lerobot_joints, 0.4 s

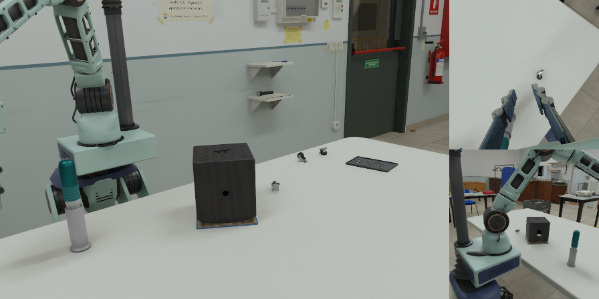R joints 23 29 -24 91 12 56 -9, 446 -362 945, 7 -10 -99, -65 -76 3, 40. Torso joints 280. Base. Camera 1262 -368 1216, -79 55 -28, 58 81 -5
{"j1.pos": 22.8, "j2.pos": 28.9, "j3.pos": -23.6, "j4.pos": 91.2, "j5.pos": 11.9, "j6.pos": 55.7, "j7.pos": -9.0, "grip.pos": 29, "t1.pos": 280.0, "forward.pos": 0.0, "left.pos": 0.0, "turn_left.pos": 0.0}

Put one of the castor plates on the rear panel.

{"j1.pos": 31.0, "j2.pos": 36.6, "j3.pos": -23.4, "j4.pos": 83.3, "j5.pos": 15.2, "j6.pos": 62.1, "j7.pos": -12.2, "grip.pos": 29, "t1.pos": 280.0, "forward.pos": 0.0, "left.pos": 0.1, "turn_left.pos": 0.0}
